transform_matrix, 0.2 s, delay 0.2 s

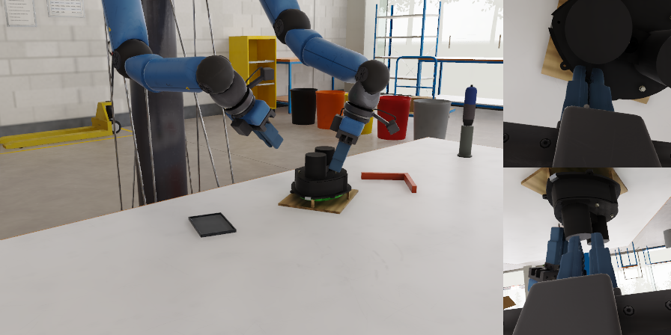R 480 -35 172, -1 71 -70, -100 -1 1, 11. L 543 111 101, -28 -18 -94, -54 84 0, 6. Base. Camera 1276 -755 389, -75 61 -25, 64 77 -1
right matrix: 0.000 -1.000 -0.014 0.480 -0.699 -0.010 0.715 -0.035 -0.715 0.010 -0.699 0.172; gripper: 0.011
left matrix: -0.792 -0.541 -0.283 0.543 -0.511 0.841 -0.180 0.111 0.335 0.002 -0.942 0.101; gripper: 0.006
base: 0.000 0.000 0.000

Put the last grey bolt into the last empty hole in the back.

left matrix: -0.788 -0.541 -0.293 0.539 -0.507 0.841 -0.190 0.109 0.349 -0.001 -0.937 0.095; gripper: 0.000
